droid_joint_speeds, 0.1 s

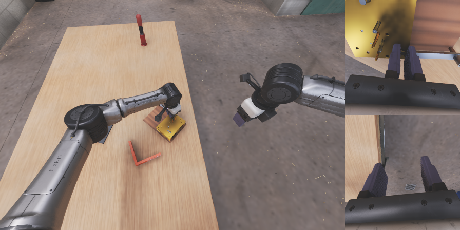R joints 104 55 -103 119 96 -84 -145, 451 -251 282, 0 0 -100, 46 -89 0, 60. L joints 71 12 -92 69 74 -78 14, 579 21 61, 0 0 -100, 71 70 1, 11. Torso joints 336. Base. Head 2 62. Camera 224 2 706, 47 2 -88, 3 -100 0

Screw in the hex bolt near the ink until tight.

[0.00, 0.00, 0.00, -0.01, 0.00, 0.00, 0.00, 0.36, -0.01, -0.01, 0.00, -0.03, -0.01, 0.01, 0.04, 0.92, 0.000, 0.000, 0.000, 0.00, 0.00, 0.00]
